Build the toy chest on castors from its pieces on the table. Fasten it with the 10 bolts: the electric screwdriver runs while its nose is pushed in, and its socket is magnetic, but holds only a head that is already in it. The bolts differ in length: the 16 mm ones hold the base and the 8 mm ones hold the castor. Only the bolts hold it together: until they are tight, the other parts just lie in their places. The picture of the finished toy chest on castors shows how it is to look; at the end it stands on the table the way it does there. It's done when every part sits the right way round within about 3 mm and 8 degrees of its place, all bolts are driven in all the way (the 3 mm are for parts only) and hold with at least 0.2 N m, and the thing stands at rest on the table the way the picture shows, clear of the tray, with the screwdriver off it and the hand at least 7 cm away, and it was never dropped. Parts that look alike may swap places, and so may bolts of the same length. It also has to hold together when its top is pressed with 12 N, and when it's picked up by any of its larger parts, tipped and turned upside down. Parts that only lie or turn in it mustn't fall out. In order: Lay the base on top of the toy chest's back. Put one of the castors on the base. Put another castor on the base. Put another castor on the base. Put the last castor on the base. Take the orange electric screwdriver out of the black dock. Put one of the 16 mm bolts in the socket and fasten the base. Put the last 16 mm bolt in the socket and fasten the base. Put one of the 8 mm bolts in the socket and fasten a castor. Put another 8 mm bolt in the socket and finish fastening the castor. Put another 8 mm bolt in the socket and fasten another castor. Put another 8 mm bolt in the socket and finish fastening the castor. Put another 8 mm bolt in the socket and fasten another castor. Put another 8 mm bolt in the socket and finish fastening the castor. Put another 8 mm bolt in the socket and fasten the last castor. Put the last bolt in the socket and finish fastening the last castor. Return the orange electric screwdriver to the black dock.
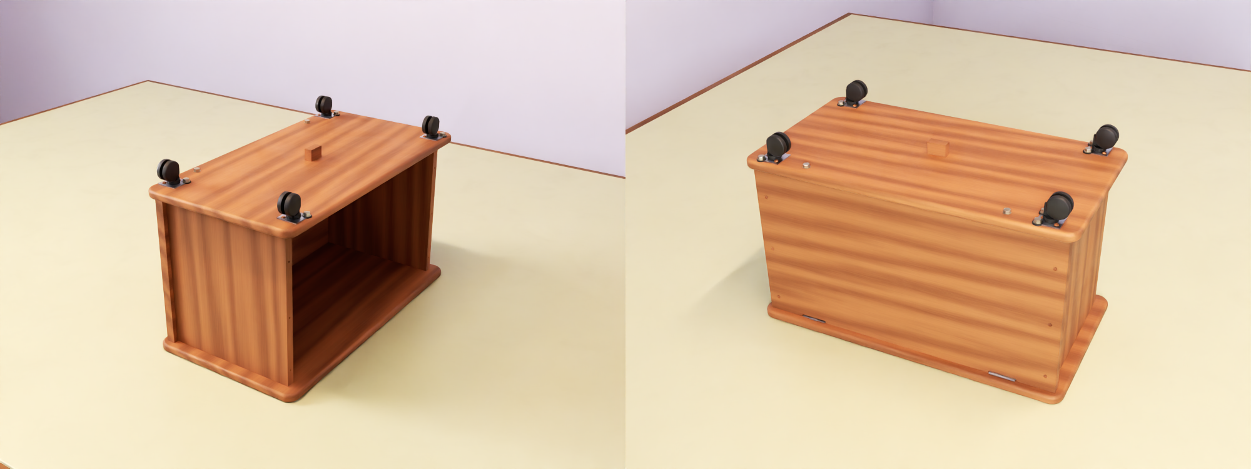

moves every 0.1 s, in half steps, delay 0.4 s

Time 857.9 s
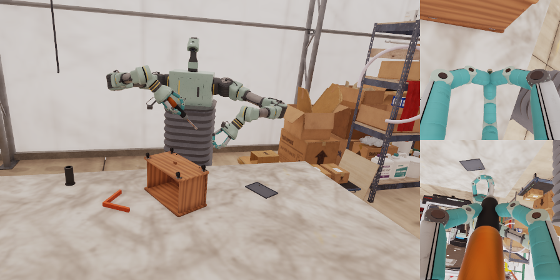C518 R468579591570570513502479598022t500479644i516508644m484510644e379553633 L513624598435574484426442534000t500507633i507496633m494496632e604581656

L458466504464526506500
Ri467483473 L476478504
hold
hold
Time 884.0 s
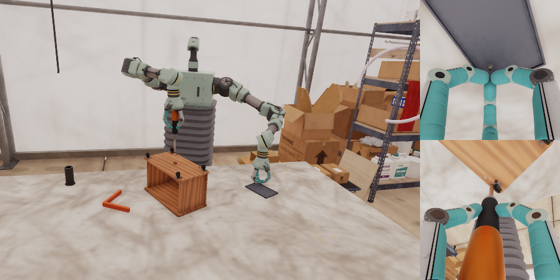C518 R463599589506600500421505561022t500479644i516508644m485511644e401534629 L578672598500600499423500436005t500510632i509495633m491495633e603590660

hold
hold
hold
hold
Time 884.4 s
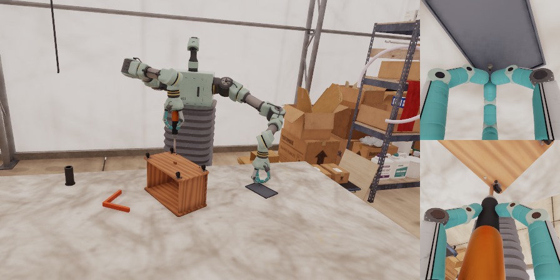C518 R463599589506600500421505561022t500479644i516508644m485511644e401534629 L578672598500600499423500436005t500510632i509495633m491495633e603590660

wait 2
R498498505
R498502505
R498508505
R497512503t500527484i468483474m531480475
R497518503t500521489i474486482m525483482
R496524502503500501500t500515493i481490489m518488489
R496528502t500506497i491496496m508494496
R494532502t500499500i500500501m500500501
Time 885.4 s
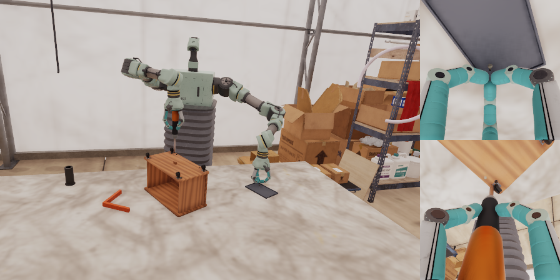C518 R463599589505600499421505561022t500479644i516508644m485511644e401534629 L578672598500600499423500436005t500510632i509495633m491495633e603590660

R495536504t500499500i501501500m499501500
R495540504503500501500t500498500i502501500m498501500
R497542503t500497500i503502500m497502500
R498544505t500497500i505503500m496501500
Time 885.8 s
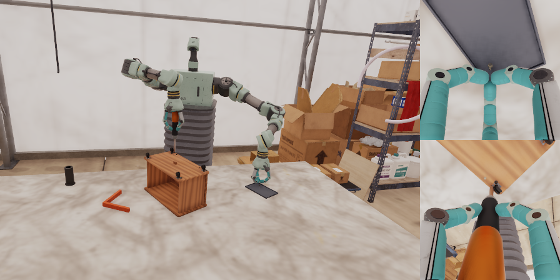C518 R463600589505600499421505561023t500479645i516508644m484511644e401535628 L578672598500600499423500436005t500510632i509495633m491495633e603590660

R498546505503500501500t500494501i507505501m493503501
R498548505t500498502i503504502m496500502
Rt500501500i496499500m502497500
Rt500513496i482491493m516489493
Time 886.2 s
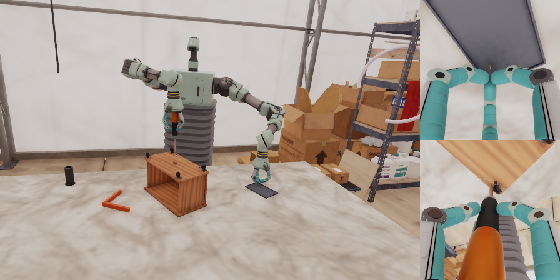C518 R463601589505600499421505561029t500476645i519509644m482513644e401536628 L578672598500600499423500436005t500510632i509495633m491495633e603591660

Rt500523489i470483482m529483482
Rt500522490i473485483m527484483
Rt500524486i469482476m531482476
R495546504t500526484i467481473m533481473
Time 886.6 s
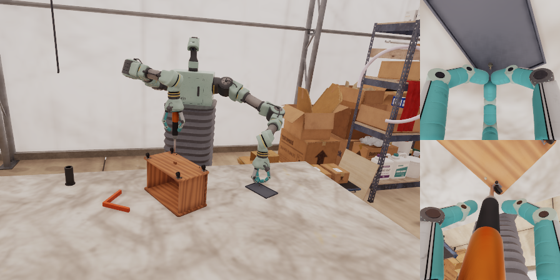C518 R463601589506600498421505561038t500472646i523513646m477514646e401536628 L578672598500600499423500436005t500510632i509495633m491495633e603591660

hold
R495546504
hold
R495546504
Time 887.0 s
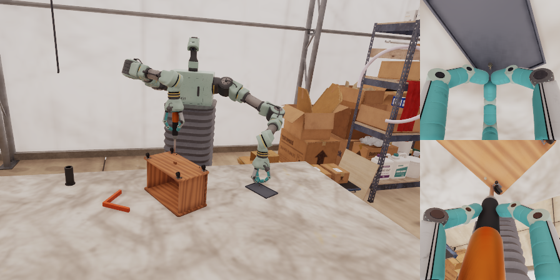C518 R463601589505600498421505561023t500479644i516509644m483510644e401536628 L578672598500600499423500436005t500510632i509495633m491495633e603591660

hold
R495546504
hold
hold
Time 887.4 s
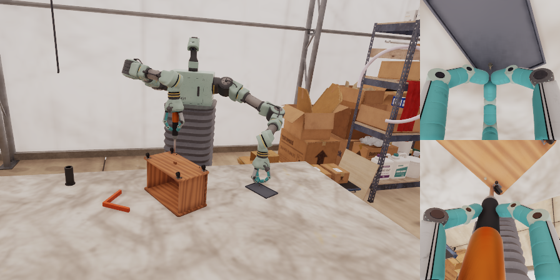C518 R463601589505600498421505561022t500480644i516509644m484510644e401536628 L578672598500600499423500436005t500510632i509495633m491495633e603591660

R495546504
hold
hold
R495546504
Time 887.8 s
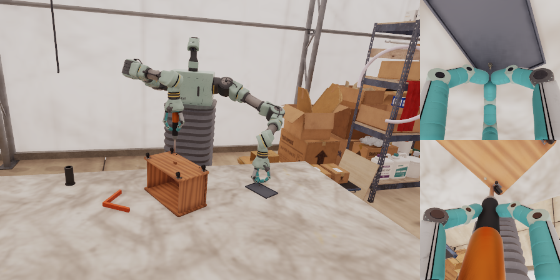C518 R463601589505600499421505561022t500480644i516509644m484510644e401536628 L578672598500600499423500436005t500510632i509495633m491495633e603591660

hold
R493546505
R493548503
Rm531479474
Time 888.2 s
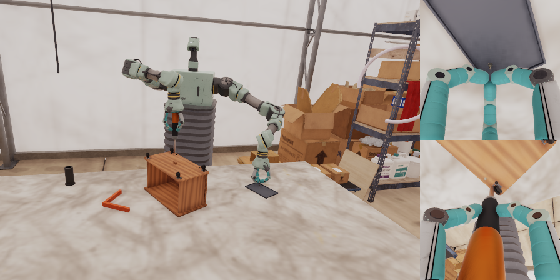C518 R463601589505600499421505561022t500480644i516509644m484510644e401536628 L578672598500600499423500436005t500510632i509495633m491495633e603591660

Rt500526485
hold
R495548504
hold
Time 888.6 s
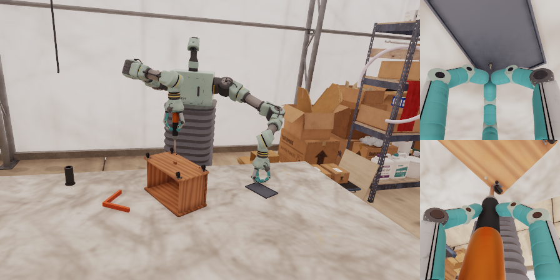C518 R463601589505600499421505560022t500480644i516508644m484510644e401536628 L578672598500600499423500436005t500510632i509495633m491495633e603591660

R495550504
hold
hold
hold
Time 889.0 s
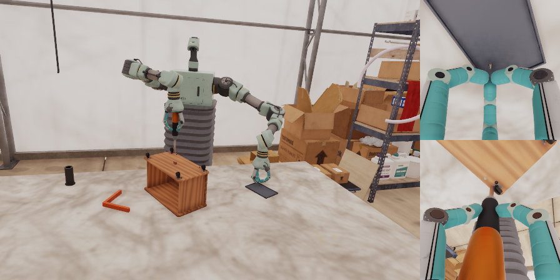C518 R463601589505600498421505561022t500480644i516508644m484510644e401536628 L578672598500600499423500436005t500510632i509495633m491495633e603591660

hold
hold
hold
hold
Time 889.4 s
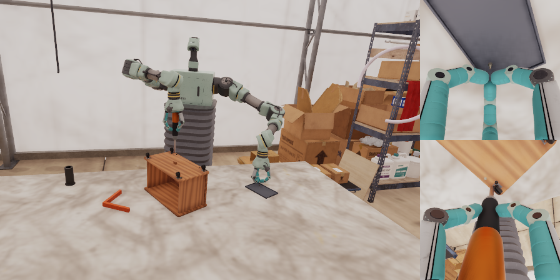C518 R463601589505600498421505561022t500480644i516508644m484510644e401536628 L578672598500600499423500436005t500510632i509495633m491495633e603591660

hold
hold
hold
R493544505
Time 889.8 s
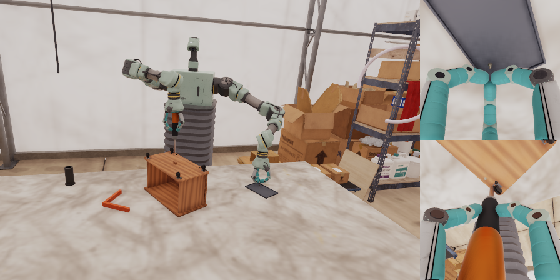C518 R463601589505600498421505561022t500480644i516509644m484510644e401536628 L578672598500600499423500436005t500510632i509495633m491495633e603591660

R493528505502500499500
R493510505
R493496505499500498500
R494484507
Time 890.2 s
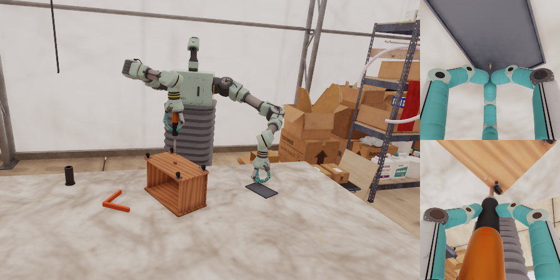C518 R463601589505600498421505561022t500480644i516509644m484510644e401536628 L578672598500600499423500436005t500510632i509495633m491495633e603591660

hold
R496490506m533481473
R496492506
R498488505
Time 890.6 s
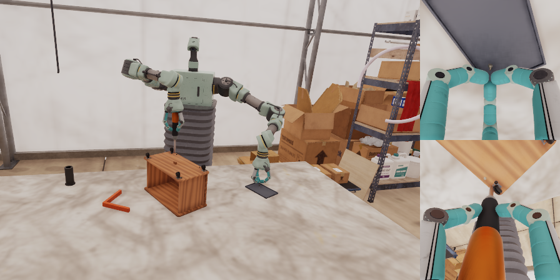C518 R463601589506600499421505561022t500479644i516508644m484510644e400536628 L578673598500600500423500436005t500510632i509495633m491495633e603591660

R497484503
R499482503
hold
hold
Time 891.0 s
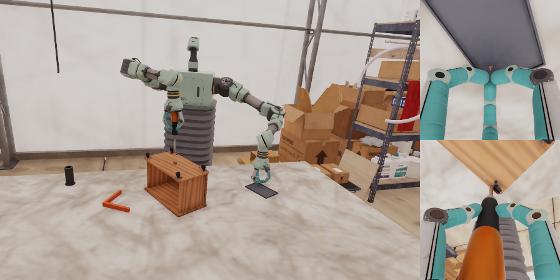C518 R463600590506600498421506561022t500479644i516508644m484510644e399535629 L578672598500600500423500436005t500510632i509495633m491495633e603590660

hold
hold
R497496503
hold
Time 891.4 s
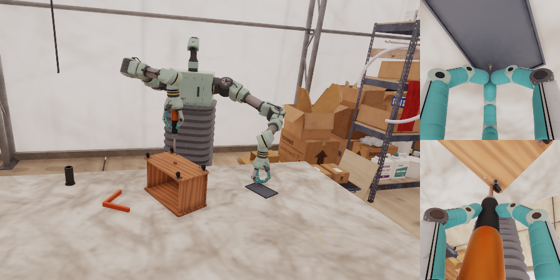C518 R462598590506600498421506561022t500479644i516508644m484510644e399534629 L578672598500600499423500436005t500510632i509495633m491495633e603590660

hold
hold
hold
hold
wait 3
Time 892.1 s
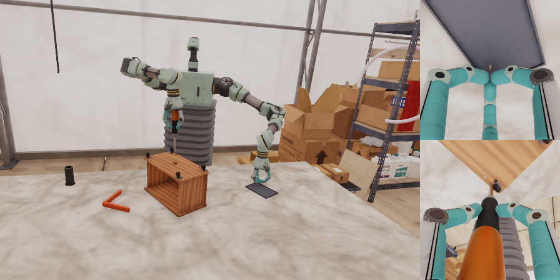C518 R462598590506600498421506561022t500479644i516508644m484510644e400534629 L578672598500600499423500436005t500510632i509495633m491495633e603590660

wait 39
Ri468481472
Ri468482473 L499498503
R499488503 L499502503500502500500
R499480503 L498508501500504500500
R499468503 L498516501501506502500
R499458503 L498520501
R498456501 L499518503500504500500
R498460501 L499514503
R497472503
hold
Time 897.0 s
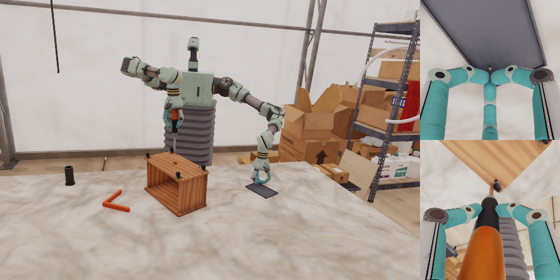C518 R463597590506600498421506561022t500479644i516508644m484510644e400533629 L578674597500600500422500437005t500510632i509495633m491495633e603591660

R497490503
hold
hold
hold
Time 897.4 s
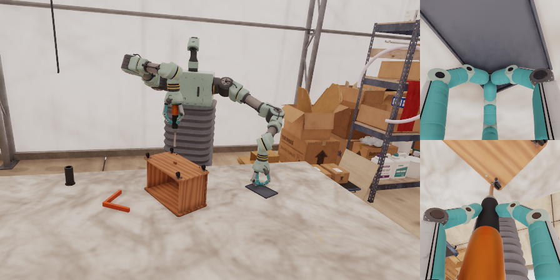C518 R463591589506600498421506561022t500479644i516508644m484510644e400530630 L578677597500600500421500439005t500510632i509495633m491495633e602592660

hold
hold
L497498503
hold
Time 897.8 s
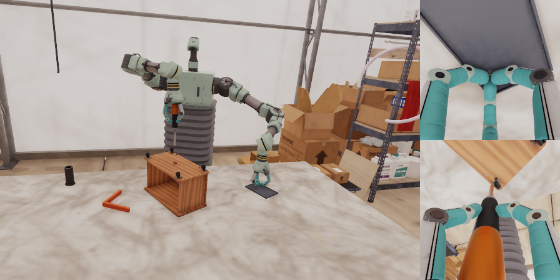C518 R462591589506600498421506561022t500479644i516508644m484510644e400529630 L578677597500600500421500439005t500510632i509495633m491495633e602593660

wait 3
Li499500500
Lm501500500
Lt500495500i496502500m504502500
hold
Li496503500m504503500
Lt500500499i498501499m501501499
Lt500498497i496503496m504503496
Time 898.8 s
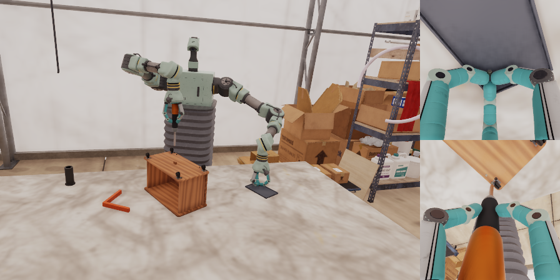C518 R463591589506600498421506561022t500479644i516508644m484510644e400529630 L578677597500600500421500439004t500510632i509495632m492495632e602593660

L499498503t500497497
Li495503496m505503496
Lt500496498
L499498503
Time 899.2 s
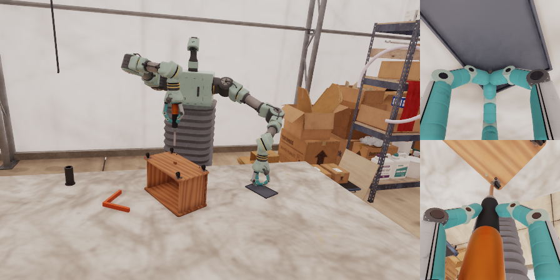C518 R462591589506600498421506561022t500479644i516508644m484510644e401529630 L578677597500600500421500439000t500508633i507496633m493496633e602593660

hold
hold
hold
hold
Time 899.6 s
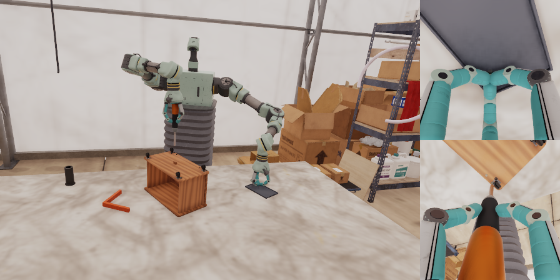C518 R463591589506600498421506561022t500479644i516508644m484510644e401529630 L578677597500600500421500439000t500508632i507496633m493496632e602593660

hold
Li494503496
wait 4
Le498494490
hold
R497492503500506496500 L499494503
R497486503502512490500 L499492503
R493476503507526480500 L498480501
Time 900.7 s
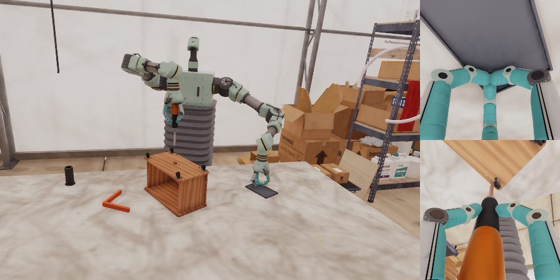C518 R462591589506600498421506561022t500479644i516508644m484510644e401529630 L578677597500600500421500439000t500508632i507496633m493496632e602593660

R490470502512538471500 L496468500499502503500
R486460502519554462500e447524509 L485448500498508505500
R486454502525564455500 L473434503498514510500
R486448502532570452500 L450422506495526515500
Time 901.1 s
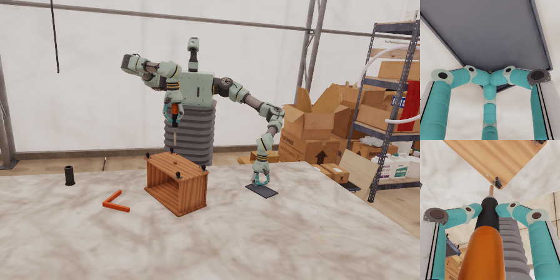C518 R463590589508600499423507564022t500479644i516508644m484510644e400530631 L578677598500600500421500439000t500508633i507496633m493496633e602591659

R486446502538570452500 L431418507491538521500t500497499
R487446499543570452500 L412414508487548527500
R487448501547566452500t500526484 L398414510484556530500
R490454502549560456500 L389414509482560534500
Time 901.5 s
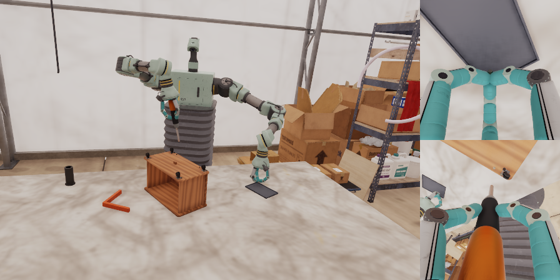C518 R462585589527596503445513582022t500479644i516508644m484510644e392533632 L576670597497600499419497442000t500508633i507496633m493496633e604589660

R495462504548552458500 L385414509477562533500
R507478506541540468500 L384414507473562535500i493503495
R518496508531530476500 L385414505471560534500
R528512510520518485500 L385414505468560533500
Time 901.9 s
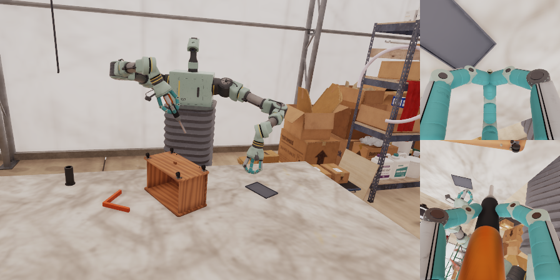C518 R461577589552585509480502598022t500479644i516508644m484510644e383539634 L563658598483598495408483464000t500507633i507496633m494496632e606585661

R531524511 L385416505466558532500
R527524513 L383416505461558531500
R520520511 L383414505458556530500
R512510508 L383414505456554529500
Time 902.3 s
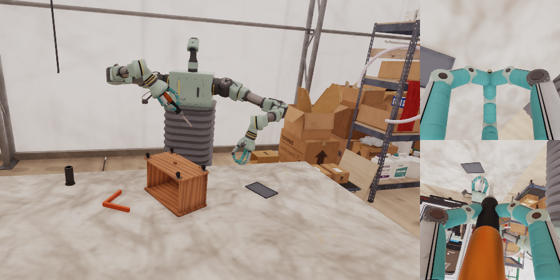C518 R463574590567573513500482598022t500479644i516508644m484510644e378546635 L545645598464593490407464498000t500507633i507496633m494496632e607583662

L385416505453552528500
L386416507451550529500
L388416506449548528500
L395420507451542527500
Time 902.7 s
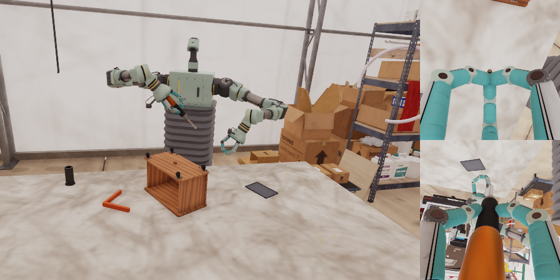C518 R467578591569571513502479598022t500479644i516508644m484510644e378550634 L527633598447584486418453533000t500507633i507496633m494496632e606583660

L403428506454536524500
L421442507462528518500
L440456506473520513500
L463472505483512507500
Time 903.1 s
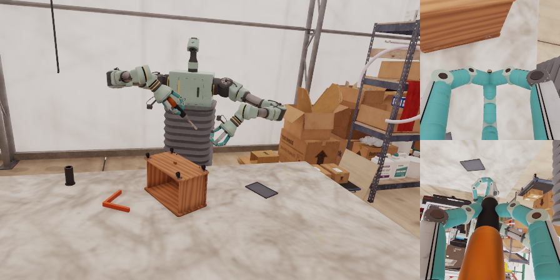C518 R468579591569571513502479598022t500479644i516508644m484510644e379550634 L510620598432571482437455564000t500507633i507496633m494496632e603585656

L479484502
L491492504496502502500i494504495
hold
Ri467483473
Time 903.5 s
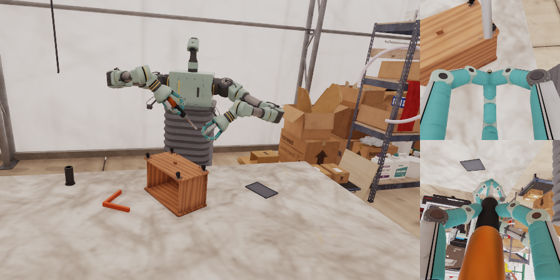C518 R468579591569571513502479598022t500479644i516508644m484510644e379550633 L498611599423561480452464580000t500507633i506496633m494496632e599588652

hold
hold
hold
hold
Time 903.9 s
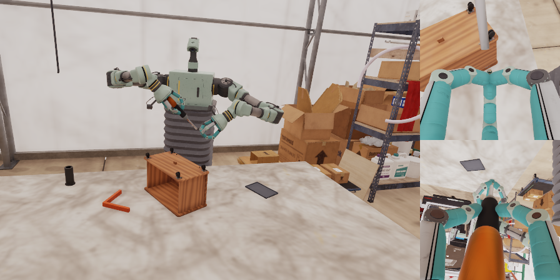C518 R468579591569571513502479598022t500479644i516508644m484510644e379550633 L496610599422559480453466582000t500507633i507496633m494496632e598588651

hold
Li493504494
Lt500498499
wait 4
Rm532480473
hold
hold
R500498504i468482473m533481473
R503502507
